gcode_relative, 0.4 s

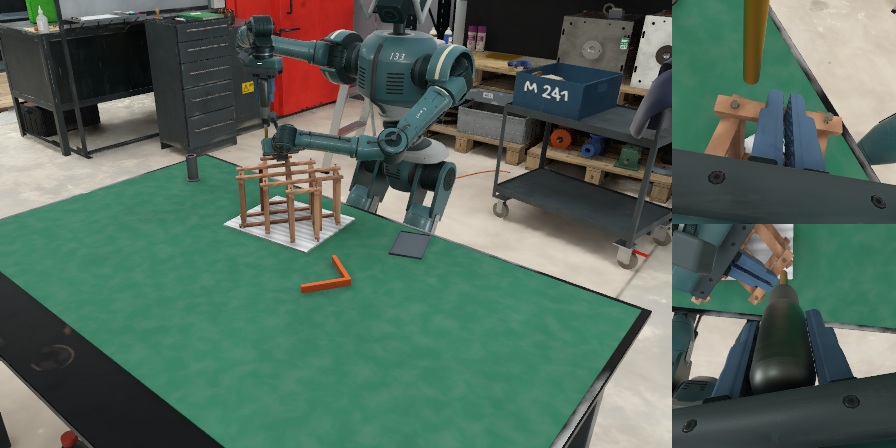R 413 -222 364, -1 0 -100, 33 -94 0, 34. L 398 -198 186, -47 -71 -52, -83 56 0, 4. Base. Camera 1646 1099 821, -69 -57 -44, -64 76 1

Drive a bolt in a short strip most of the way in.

T1 G91 G1 X-37.6 Y25.9 Z3.2 A0.0 B0.0 C0.0 S0.4
T2 G91 G1 X0.0 Y0.0 Z0.0 A0.0 B0.0 C0.0 S7.0
